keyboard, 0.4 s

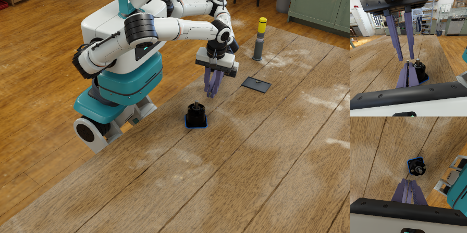R 133 834 1159, -3 99 13, -93 -7 35, 25. L 135 871 1177, -35 34 -87, -93 -7 35, 4. Base. Camera 982, 0 64 77, 100 0 0

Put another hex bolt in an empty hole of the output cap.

R> a2 f9 w3 x7 L> x4
